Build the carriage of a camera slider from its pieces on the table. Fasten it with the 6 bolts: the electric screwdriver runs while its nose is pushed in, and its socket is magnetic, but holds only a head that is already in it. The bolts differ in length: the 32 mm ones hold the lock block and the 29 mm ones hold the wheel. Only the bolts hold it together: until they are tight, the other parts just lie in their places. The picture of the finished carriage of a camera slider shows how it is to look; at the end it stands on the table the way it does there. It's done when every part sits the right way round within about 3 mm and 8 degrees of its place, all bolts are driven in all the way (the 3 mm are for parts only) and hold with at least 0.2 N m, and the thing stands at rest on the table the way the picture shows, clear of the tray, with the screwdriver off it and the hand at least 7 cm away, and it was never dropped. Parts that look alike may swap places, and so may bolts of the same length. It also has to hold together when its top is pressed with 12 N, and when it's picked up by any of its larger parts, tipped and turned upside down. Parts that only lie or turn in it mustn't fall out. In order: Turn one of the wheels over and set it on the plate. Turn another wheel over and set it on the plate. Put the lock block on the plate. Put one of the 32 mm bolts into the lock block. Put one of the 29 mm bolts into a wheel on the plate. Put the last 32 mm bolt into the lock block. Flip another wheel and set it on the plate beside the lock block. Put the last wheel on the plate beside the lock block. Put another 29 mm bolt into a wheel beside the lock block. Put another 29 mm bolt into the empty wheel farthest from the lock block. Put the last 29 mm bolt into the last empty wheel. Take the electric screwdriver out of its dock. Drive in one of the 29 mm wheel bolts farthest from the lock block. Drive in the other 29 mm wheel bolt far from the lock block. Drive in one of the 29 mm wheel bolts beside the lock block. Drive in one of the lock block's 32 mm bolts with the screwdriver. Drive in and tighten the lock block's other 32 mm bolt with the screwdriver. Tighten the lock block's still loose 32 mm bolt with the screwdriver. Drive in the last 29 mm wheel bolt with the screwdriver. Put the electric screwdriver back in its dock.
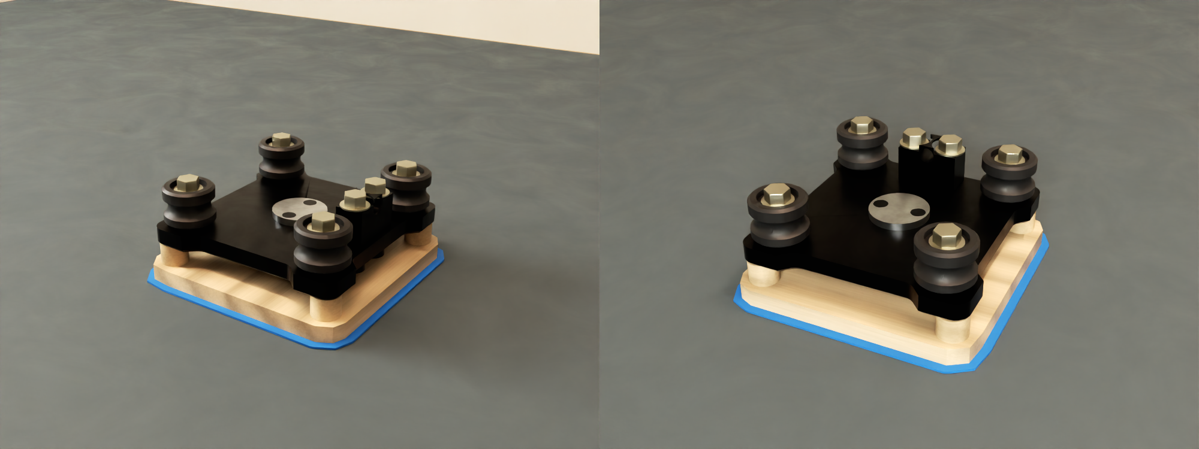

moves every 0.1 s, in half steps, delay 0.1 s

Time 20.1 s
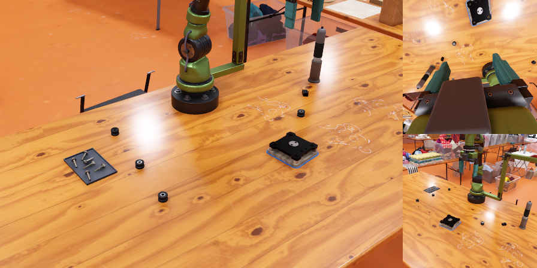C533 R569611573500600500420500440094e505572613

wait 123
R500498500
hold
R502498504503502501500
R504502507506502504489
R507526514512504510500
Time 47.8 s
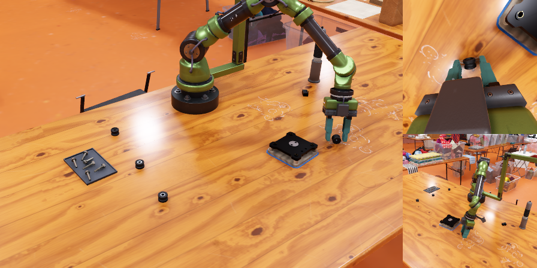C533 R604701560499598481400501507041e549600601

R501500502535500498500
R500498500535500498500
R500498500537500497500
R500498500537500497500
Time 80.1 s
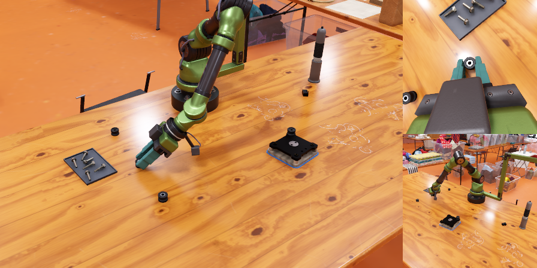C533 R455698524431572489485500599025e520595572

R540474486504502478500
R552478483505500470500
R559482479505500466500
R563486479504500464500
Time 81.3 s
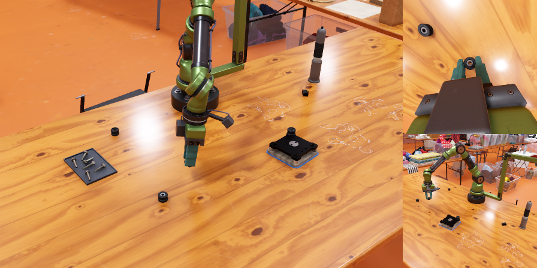C533 R494689513496600499487501599025e497586575

R569502485504500464500
R569504485504502464500
R571504484502502465500
R571504484502500465500
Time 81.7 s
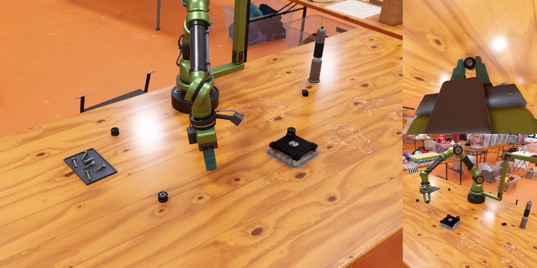C533 R511690509525597502488501599025e493590571

R570506487504500464500
R568508488504502464500e472528472
R568508488503502467500
R568510488503500467500
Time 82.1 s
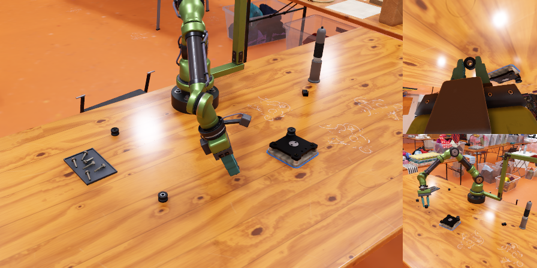C533 R525691506547588505489501599025e488596565

R566514489503500467500
R558520491504502469500
R548522493502502474500
R529522494501500484500
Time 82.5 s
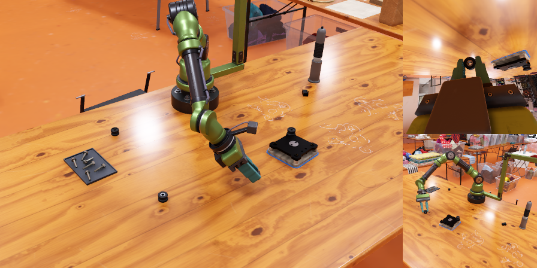C533 R538695504566574507489500599025e485604558

R513518498
R504512500
hold
R500502500
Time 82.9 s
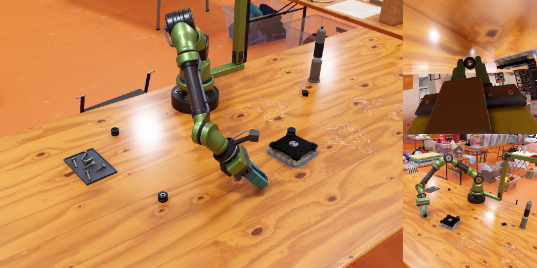C533 R541698503570571507489501599025e485607556

hold
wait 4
R500506500
R500510500
R500512500
